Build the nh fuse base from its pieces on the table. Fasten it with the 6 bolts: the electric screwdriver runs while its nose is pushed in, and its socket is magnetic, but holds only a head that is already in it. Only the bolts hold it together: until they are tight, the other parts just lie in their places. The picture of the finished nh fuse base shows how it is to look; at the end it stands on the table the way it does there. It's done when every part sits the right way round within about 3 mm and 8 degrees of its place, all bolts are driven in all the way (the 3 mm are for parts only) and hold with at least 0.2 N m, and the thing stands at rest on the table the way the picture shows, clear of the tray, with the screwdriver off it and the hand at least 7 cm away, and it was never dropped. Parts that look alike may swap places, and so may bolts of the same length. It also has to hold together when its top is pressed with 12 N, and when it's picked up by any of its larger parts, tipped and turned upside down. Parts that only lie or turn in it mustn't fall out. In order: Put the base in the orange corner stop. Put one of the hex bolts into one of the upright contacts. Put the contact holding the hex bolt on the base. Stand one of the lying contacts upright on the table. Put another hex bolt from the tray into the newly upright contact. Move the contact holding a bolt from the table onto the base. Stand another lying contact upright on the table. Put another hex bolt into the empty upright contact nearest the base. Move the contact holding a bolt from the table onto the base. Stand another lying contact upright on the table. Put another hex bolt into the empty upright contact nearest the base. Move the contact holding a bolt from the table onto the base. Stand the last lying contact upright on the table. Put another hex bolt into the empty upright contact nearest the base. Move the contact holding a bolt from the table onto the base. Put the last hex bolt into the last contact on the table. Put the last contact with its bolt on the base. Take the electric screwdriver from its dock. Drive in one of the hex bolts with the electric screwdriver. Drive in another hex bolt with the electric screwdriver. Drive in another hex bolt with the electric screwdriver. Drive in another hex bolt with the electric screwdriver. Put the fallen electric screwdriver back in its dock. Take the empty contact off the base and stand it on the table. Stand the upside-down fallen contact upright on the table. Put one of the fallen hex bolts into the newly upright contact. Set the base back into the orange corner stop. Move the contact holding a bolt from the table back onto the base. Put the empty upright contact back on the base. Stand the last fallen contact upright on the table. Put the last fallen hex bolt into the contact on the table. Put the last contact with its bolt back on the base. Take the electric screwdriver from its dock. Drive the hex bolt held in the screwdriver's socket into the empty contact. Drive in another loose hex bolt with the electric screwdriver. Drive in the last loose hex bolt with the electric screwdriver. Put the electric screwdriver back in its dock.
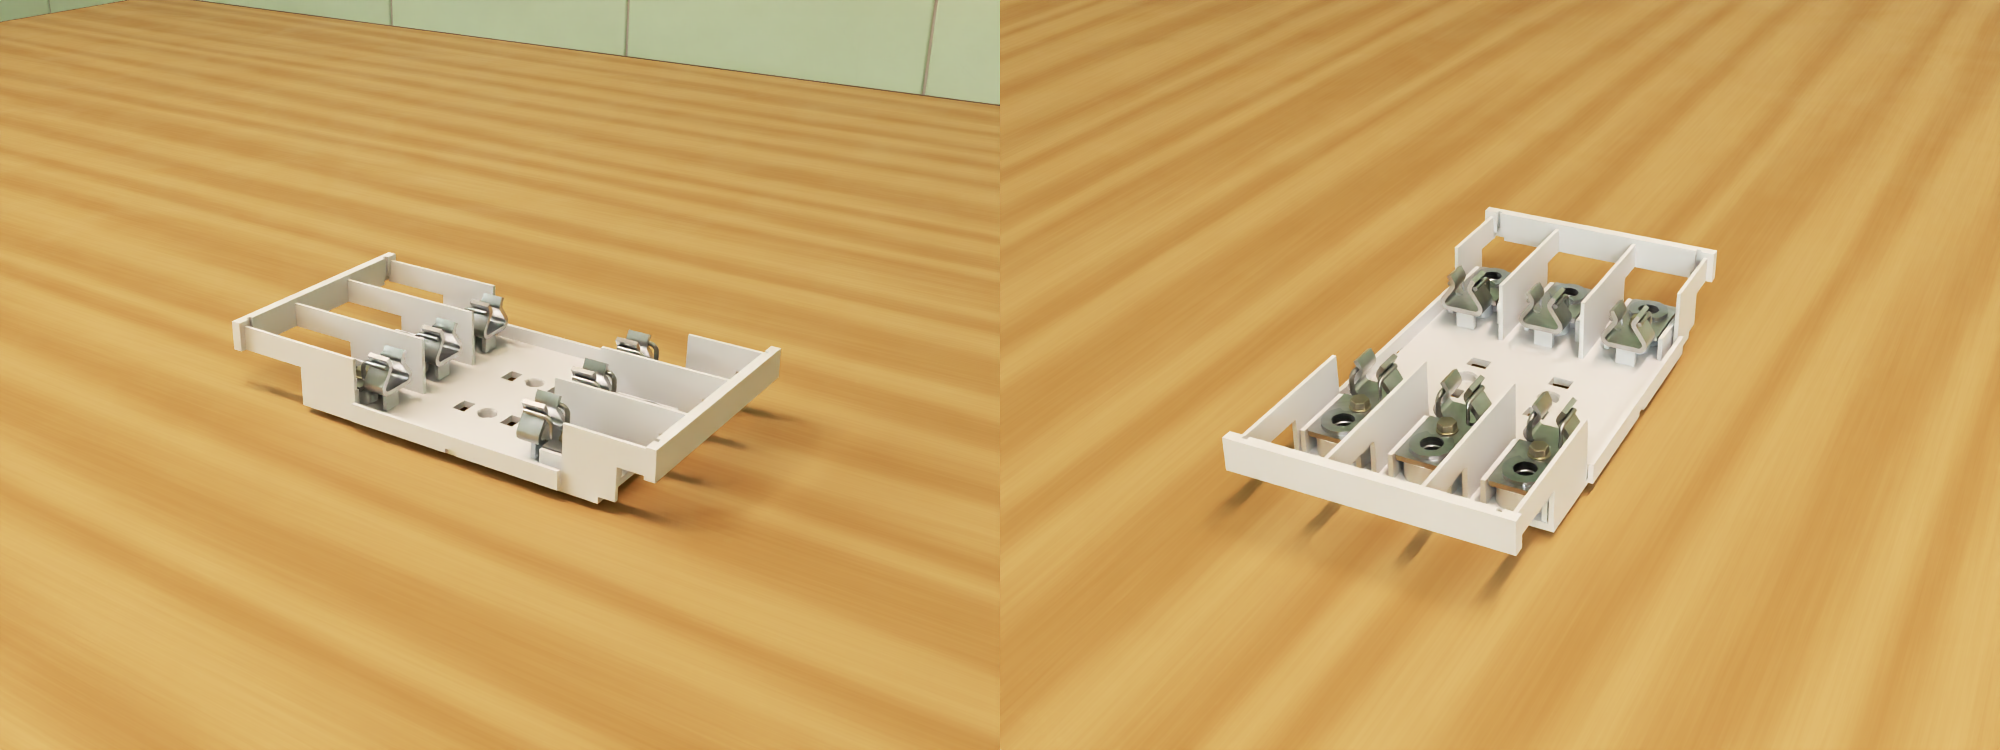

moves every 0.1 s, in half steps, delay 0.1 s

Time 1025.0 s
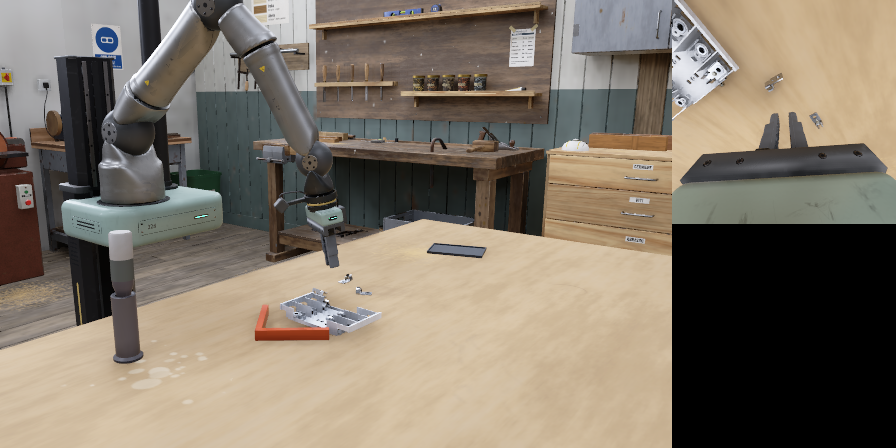C513 R498591559516599504470501595013e442457563

R477494427500560510500
R479498425500560510500
R479498425500558510500
R477496425502558508500
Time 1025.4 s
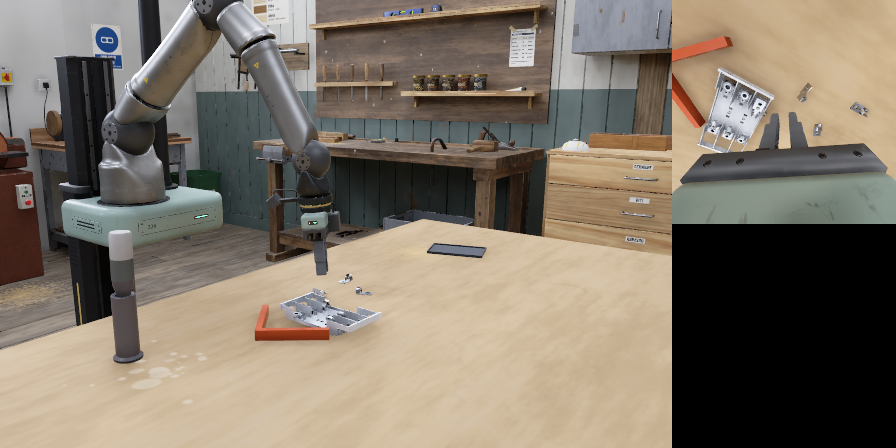C513 R493590542508600498516500599013e442457564

R477496427504558508500
R479500427504558508500
R483510443502546506500
R488522462502530504500
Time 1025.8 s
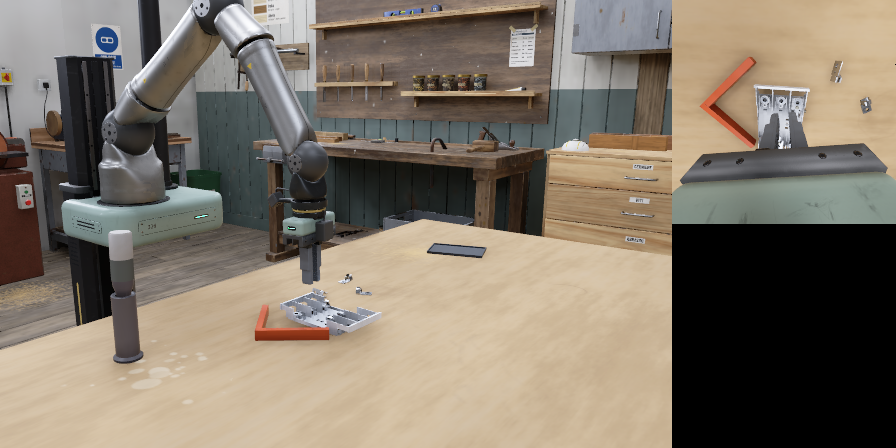C513 R488590525502600499557500582013e443460560

R493528480502516502500
R496526494500506500500
R498518502
R500512502
